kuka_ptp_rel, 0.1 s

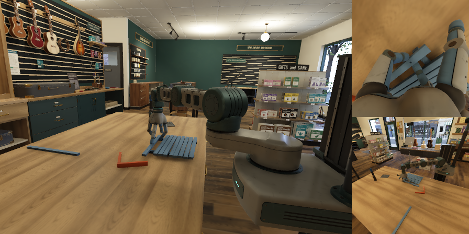R joints 17 35 82 20 -1 78 129, 562 -480 28, 0 0 -100, -100 0 0, 17, tips 0 -17 158, 112 0 148, 0 19 158, -118 0 144. Torso joints 564. Base. Camera 277 583 398, 16 -96 -21, -99 -17 4

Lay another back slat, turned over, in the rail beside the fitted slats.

PTP_REL {A1 -0.07, A2 0.09, A3 -0.19, A4 0.05, A5 -0.01, A6 0.14, A7 -0.01}
GRIP(2.5)
